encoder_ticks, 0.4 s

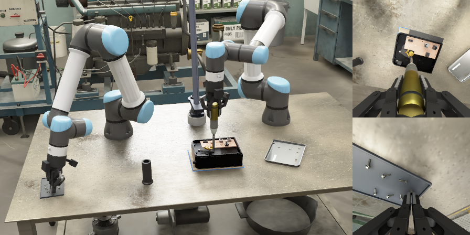R joints -41 23 122 160 94 14, 555 -694 30, 16 -23 -96, 82 57 0, 2. L joints 35 9 95 104 90 47, 433 -2 255, 0 -1 -100, -21 98 -1, 37. Camera 2127 -376 1045, -90 11 -43, 14 99 -3
1586,2310,3434,3873,3122,2205,2,2441,2145,3125,3228,3067,2578,37

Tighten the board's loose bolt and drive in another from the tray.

1586,2312,3434,3875,3122,2205,0,2442,2148,3132,3237,3068,2579,27
